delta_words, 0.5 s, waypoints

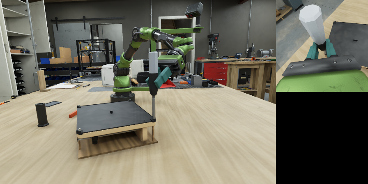R 50 86 563, -61 55 -57, -68 0 73, 28. Camera 301, -1 20 98, 100 3 0

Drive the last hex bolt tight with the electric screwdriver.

R right 1 down 5 away 2 tipaway 1 close 28
